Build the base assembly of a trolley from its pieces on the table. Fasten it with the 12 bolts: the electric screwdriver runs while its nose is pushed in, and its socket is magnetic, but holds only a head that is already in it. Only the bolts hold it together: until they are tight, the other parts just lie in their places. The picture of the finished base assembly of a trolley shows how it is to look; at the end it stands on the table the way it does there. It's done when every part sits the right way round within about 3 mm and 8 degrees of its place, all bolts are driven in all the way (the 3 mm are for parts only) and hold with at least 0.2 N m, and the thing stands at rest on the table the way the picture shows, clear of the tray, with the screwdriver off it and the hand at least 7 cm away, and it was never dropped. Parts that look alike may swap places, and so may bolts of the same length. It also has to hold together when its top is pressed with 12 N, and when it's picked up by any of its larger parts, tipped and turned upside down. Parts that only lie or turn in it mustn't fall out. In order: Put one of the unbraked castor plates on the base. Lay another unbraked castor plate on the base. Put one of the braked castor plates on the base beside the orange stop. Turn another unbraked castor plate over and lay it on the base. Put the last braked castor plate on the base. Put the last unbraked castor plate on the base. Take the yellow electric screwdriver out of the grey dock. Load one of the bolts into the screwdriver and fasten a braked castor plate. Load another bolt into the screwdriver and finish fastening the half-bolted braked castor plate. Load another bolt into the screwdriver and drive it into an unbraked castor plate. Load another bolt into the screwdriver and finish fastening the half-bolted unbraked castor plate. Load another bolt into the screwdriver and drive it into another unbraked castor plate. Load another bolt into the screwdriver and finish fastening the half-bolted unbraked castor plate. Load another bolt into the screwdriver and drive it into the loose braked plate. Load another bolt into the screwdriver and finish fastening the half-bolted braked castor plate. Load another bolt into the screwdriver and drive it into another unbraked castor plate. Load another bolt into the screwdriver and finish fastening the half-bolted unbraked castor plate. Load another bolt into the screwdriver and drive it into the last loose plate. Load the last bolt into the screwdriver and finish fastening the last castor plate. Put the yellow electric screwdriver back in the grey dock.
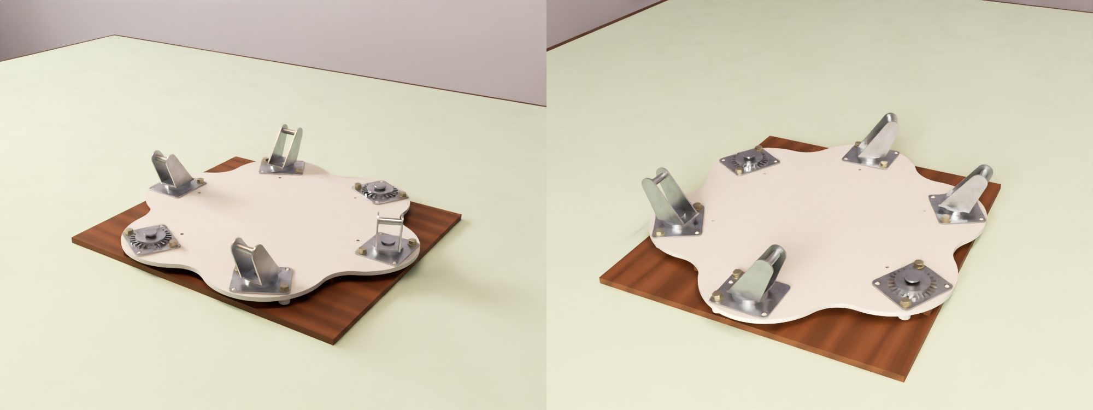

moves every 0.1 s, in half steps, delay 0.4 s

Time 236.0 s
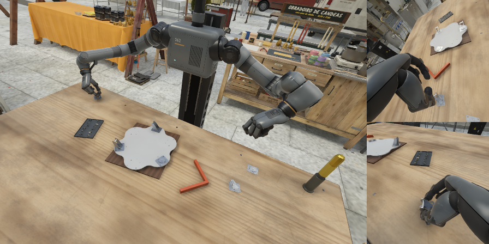C539 R378661506557582498478513403007t516530623i525563624m506545563r486543557e427605578 L584614376499600501599501516008t518471607i525436609m506456575r487460566e633596456

R573460447500504500500 L546588508500524500500
R578476442500506500500 L542590507500522500500
R581490441498506499500t504514496 L536592507500518500500
R581496439498506501500e508502507 L532592506500516500500
R581498439499506502500 L524588503500512500500
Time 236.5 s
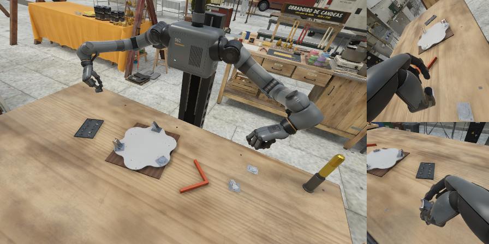C539 R387644499556583497476513404007t516530623i525563624m506545563r486543557e429600585 L594632378497600501600503496009t517471607i525436609m506456575r487460566e632601459

R581498439500506500500 L514580502500508500500
R581498439498506499500 L506564502
R583500442499506502500 L502548501
R583500442499506502500 L501534502
R583500440498506501500 L499524502
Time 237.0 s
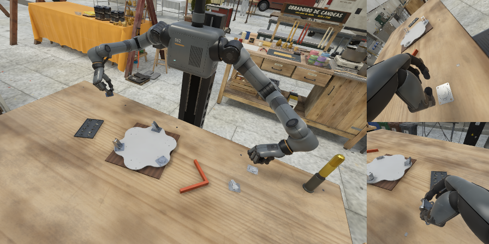C539 R412641481555584494470513406007t517530623i525563625m506545563r486543557e432600587 L604660379497600502598504479009t517471607i525436609m506456575r487460566e627607457

R581500439499506502500 L498512499
R581500439500508500500
R583500442500508500500 L500500500
R585498442498506501500
R583498442499506502500
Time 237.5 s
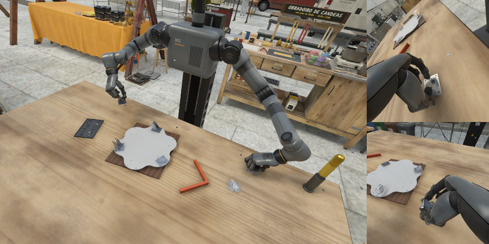C539 R432641466553584491465512407007t517530623i525562625m506545563r486543557e429603582 L605671380497600502597504478009t517471607i525436609m506456575r487460566e625609457

R581498441499506502500
R583500440499506502500
R584500438500506500500
R583498440500506500500
R583498440499506502500
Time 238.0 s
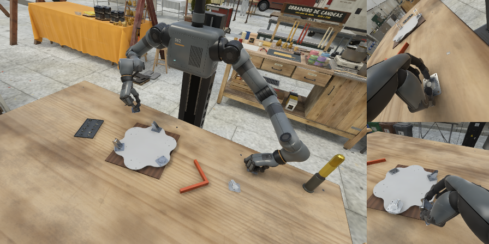C539 R455641449552585488459512410007t517530623i525562625m506545563r486543557e427615566 L605671380497600502597503478009t517471607i525436609m506456575r487460566e625610457

R583502442499506502500
R583504442499506502500
R581510441499506502500
R581520441500506500500
R573538447
